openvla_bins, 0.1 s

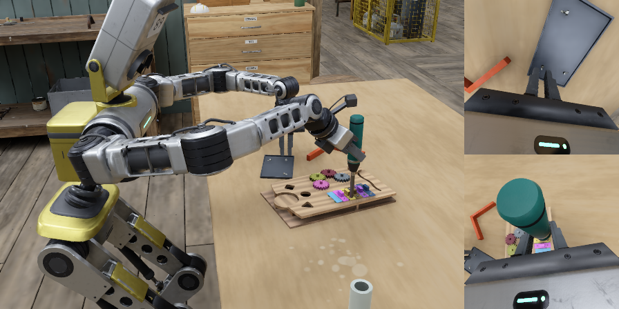R 304 -4 1196, 68 47 57, 42 38 -82, 33. L 170 -10 1518, 5 90 43, -100 4 2, 12. Base. Camera 691, -4 -90 -43

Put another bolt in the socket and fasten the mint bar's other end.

128 127 128 128 128 128 3 128 128 129 128 128 128 28 128 128 128
